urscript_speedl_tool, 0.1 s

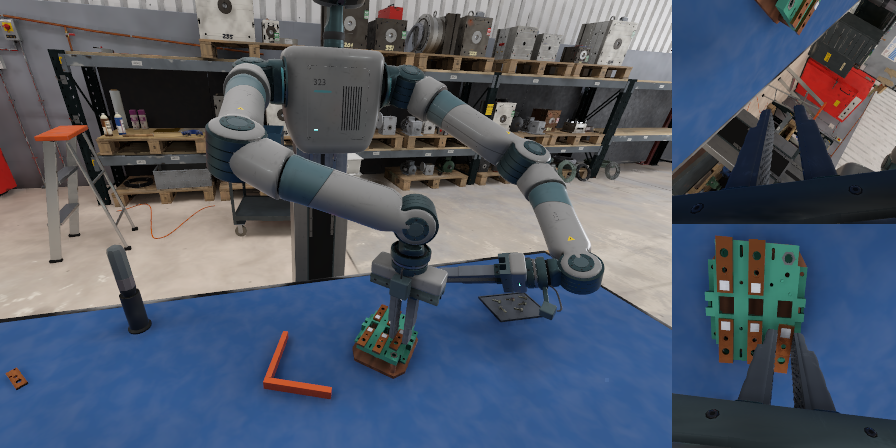R 149 468 459, 4 100 1, 84 -3 -55, 16. L 285 427 610, -85 34 40, -51 -72 -47, 23. Base. Camera 551, 2 44 90, 100 -4 0

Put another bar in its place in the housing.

speedl(in_tool([0.003, 0.001, 0.023, 0.00, 0.05, -0.05]), a=5) # right
rq_move(237) # right
speedl(in_tool([0.000, 0.000, 0.000, 0.00, 0.00, 0.00]), a=5) # left
rq_move(209) # left
set_base([0.000, 0.000, 0.00])
